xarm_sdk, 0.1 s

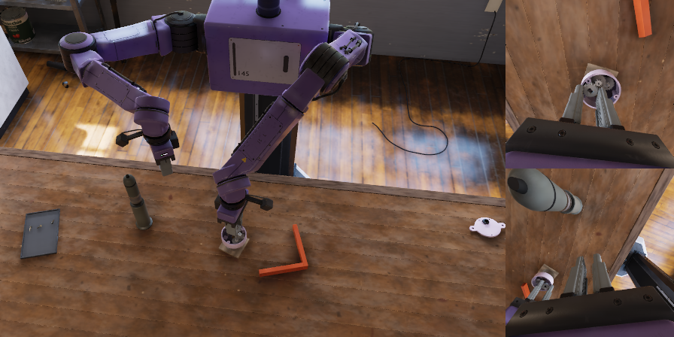R 438 -227 937, 0 1 -100, -86 -50 -1, 15. L 528 -29 829, 0 0 -100, 97 -25 0, 25. Base. Camera 1179 113 1923, -61 -9 -79, -14 99 0
right.set_servo_cartesian([438.4, -227.4, 937.0, -179.6, 0.2, -59.8])
right.set_gripper_position(135)
left.set_servo_cartesian([528.1, -29.4, 828.7, -180.0, 0.2, 75.5])
left.set_gripper_position(223)
base.move(0.0, 0.0, 0.0)

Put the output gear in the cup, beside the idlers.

right.set_servo_cartesian([438.2, -226.9, 937.1, -179.6, 0.2, -59.8])
left.set_servo_cartesian([527.3, -29.6, 828.4, -179.8, 0.1, 75.5])
left.set_gripper_position(170)
